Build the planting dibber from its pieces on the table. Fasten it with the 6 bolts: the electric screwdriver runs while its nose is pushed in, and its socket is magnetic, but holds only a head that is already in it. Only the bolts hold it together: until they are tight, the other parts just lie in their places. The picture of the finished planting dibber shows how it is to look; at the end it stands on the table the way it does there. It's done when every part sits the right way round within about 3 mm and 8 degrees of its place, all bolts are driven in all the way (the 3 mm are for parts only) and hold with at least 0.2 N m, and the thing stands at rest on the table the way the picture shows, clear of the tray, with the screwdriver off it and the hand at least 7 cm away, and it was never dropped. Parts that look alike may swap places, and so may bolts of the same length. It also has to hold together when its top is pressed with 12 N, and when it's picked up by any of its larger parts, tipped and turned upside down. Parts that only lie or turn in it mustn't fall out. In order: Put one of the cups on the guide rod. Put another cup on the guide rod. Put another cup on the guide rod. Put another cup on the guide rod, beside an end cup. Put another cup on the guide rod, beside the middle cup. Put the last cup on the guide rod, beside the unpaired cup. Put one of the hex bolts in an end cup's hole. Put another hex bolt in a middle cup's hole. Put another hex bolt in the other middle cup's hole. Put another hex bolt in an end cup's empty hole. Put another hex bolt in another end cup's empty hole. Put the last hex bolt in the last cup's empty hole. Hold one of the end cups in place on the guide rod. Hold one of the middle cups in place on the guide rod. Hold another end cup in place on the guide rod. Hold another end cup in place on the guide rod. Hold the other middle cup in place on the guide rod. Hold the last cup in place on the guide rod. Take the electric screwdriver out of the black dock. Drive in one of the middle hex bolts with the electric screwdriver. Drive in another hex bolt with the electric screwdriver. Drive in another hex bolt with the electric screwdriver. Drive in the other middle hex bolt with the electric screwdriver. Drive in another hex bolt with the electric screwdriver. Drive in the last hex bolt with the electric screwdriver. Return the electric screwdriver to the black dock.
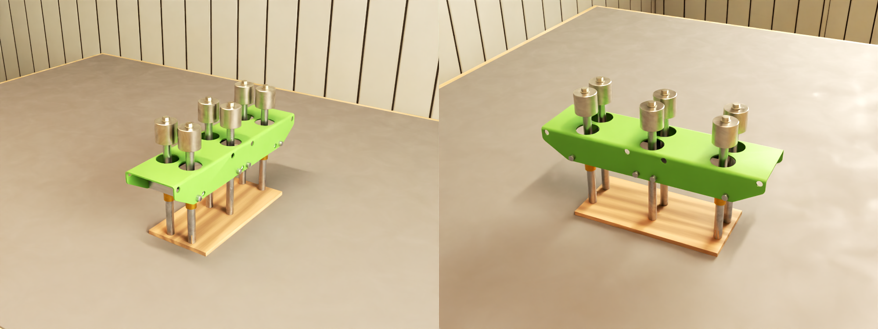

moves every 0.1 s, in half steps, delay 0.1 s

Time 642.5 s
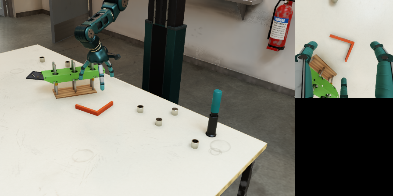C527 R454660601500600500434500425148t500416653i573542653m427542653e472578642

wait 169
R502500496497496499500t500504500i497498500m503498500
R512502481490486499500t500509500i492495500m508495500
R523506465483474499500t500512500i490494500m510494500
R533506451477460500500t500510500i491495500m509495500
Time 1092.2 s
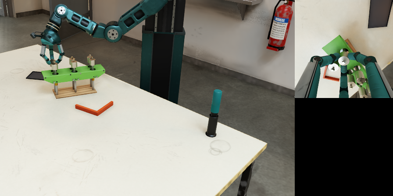C527 R393656642500600499566500575025t500479653i518510652m481511652e467619656

Ri491492495
R501500504i491493495
R498498504i491493495
R497498503i491493496
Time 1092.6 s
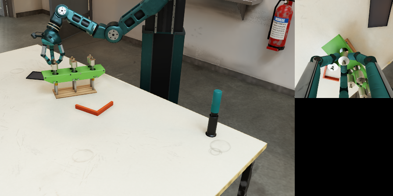C527 R394656643500600499566500575025t500479653i518510652m481511652e468620656

Ri491493496
R499498499i491492496
Ri491492495m509494495
R500500497i491492495
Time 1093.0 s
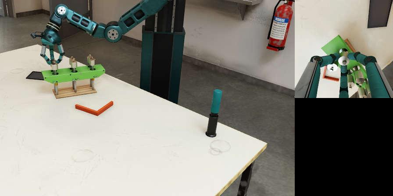C527 R393656643500600499566500575025t500479652i518511653m481511652e467619657

Ri491492495
R503500500i491492495
Ri491492495
Ri491492495
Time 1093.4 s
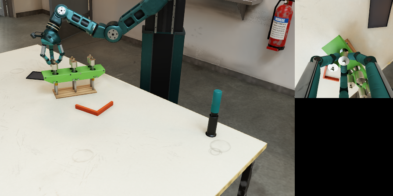C527 R393656643500600499566500575025t500479653i518511652m482511652e468619656

Ri491492495
R500500500i491492495
R500502500i491492495
Ri491492495
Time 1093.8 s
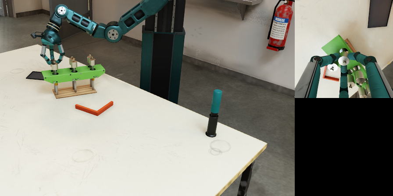C527 R393656643500600499566500575025t500479653i518511652m482511652e468620657

R503500500i491492495
Ri491492495
Ri491492495m509495496
Ri491492495
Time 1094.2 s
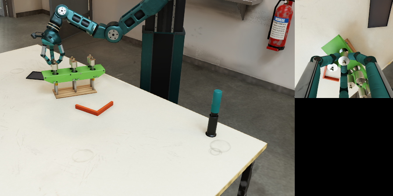C527 R394656643500600499566501575025t500479653i518510652m482511652e468620656

Ri491492495
Ri491492495
Ri491492495
Ri491492495
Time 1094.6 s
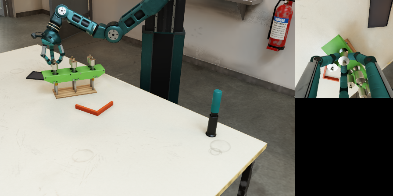C527 R394656643500600499566500575025t500479653i518510652m482511652e468620656

Ri491492495
Ri491492495
Ri491492495
Ri491492495
Ri491492495
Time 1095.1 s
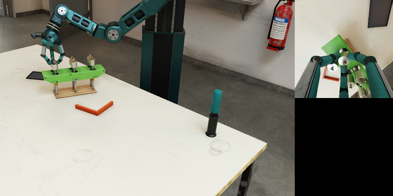C527 R394656643500600499566500575025t500479653i518510652m482511652e468620656

Ri491492495
Ri491492495
Ri491492495
Ri491492495
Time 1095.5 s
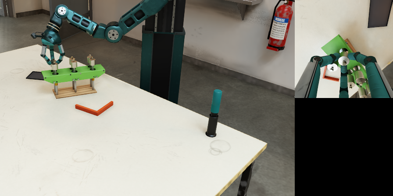C527 R394656643500600499566500575025t500479653i518510652m482511652e468620656

Ri491492495
Ri491492495
Ri491492495
Ri492492496m508495497
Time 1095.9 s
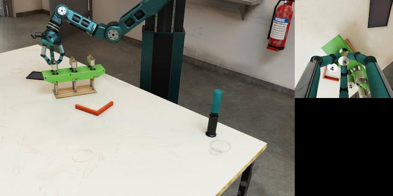C527 R394656643500600499566500575025t500479653i518510652m482511652e468620656

Rt500504498i496496498m504498498
Rt500499500i500500501m500500499
Ri501500500m499500500
Rt500498500i501501500m499501500
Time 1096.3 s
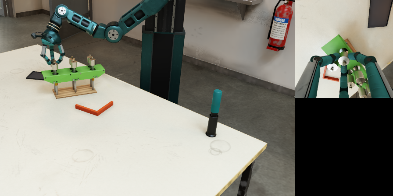C527 R394656643500600499566500575027t500478653i519511653m481511652e468620657

Rt500498500i502501499m498501500
Rt500497500i503502499m497502500
Rt500494500i506503500m494503500
Rm496502500
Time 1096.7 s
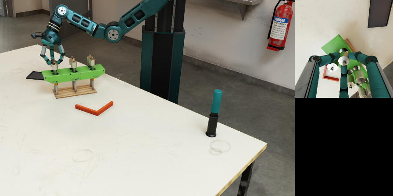C527 R394656643500600499566500575032t500476653i521512652m479512652e468620656

Ri503502500
hold
hold
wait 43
R500496500
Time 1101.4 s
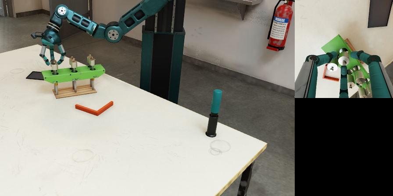C527 R394656643500600499566500575041t500471653i525515652m475514652e468620656

R500488500
R500476500e500476500
R500464500e501458499
R500454500e501446499
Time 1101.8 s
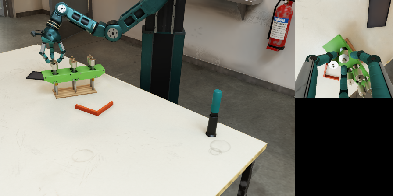C527 R394652643500600499566500575041t500471653i525515652m475514652e467618657

R500448500e501442499
R500440500e501434499
R500434500e504426499
R500430500e506418500
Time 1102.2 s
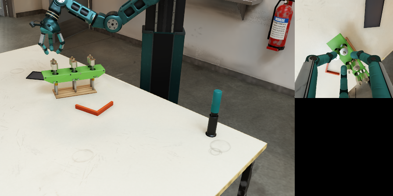C527 R393640643500600499566500575041t500471653i525515652m475514652e467607656

R503430500e508412500
R503432500e513408499
R503438500e516406499
R501446499e518410500
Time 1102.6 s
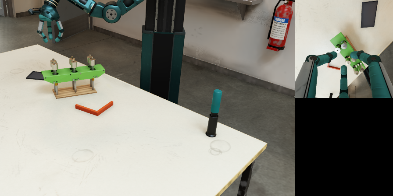C527 R394625643501600499566500575041t500471653i525515652m475514652e465595656

R500456500e521414500
R500466500e521424500
R503478500e521440500
Re520456498
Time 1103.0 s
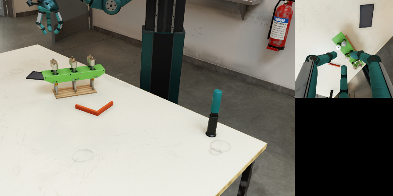C527 R393616643501600499566500575041t500471653i525515652m475514652e465585656

Re516470499
hold
hold
hold
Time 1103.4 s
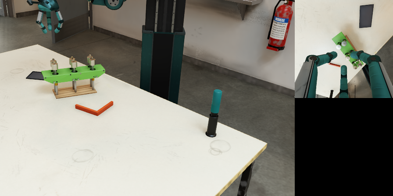C527 R394616643500600499566500575041t500471653i525515652m475514652e468579656

hold
hold
R510504505
R528516513
R546540521
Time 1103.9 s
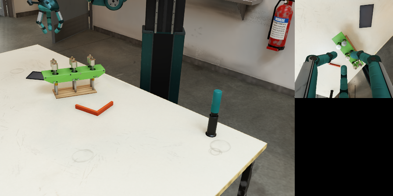C527 R394616643500600499566500575041t500471653i525515652m475514652e468580657

R555564526
R559582525
R559588525503500500500
R554586522
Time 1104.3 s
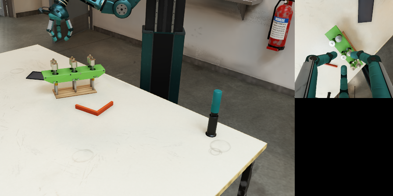C527 R405629648500600499566501575041t500471653i525515652m475514652e480591659

R543576518
R530562513
R516546509
R507528505
